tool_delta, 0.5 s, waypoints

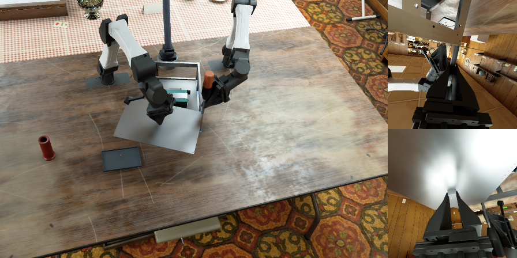R -25 1171 973, 49 87 -10, 19 1 98, 17. L 148 1146 1044, -79 27 -55, 57 1 -82, 11. Camera 2071, 7 78 63, 100 -9 0

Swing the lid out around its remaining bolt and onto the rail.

R493489504496499493490 L500500500500500500499
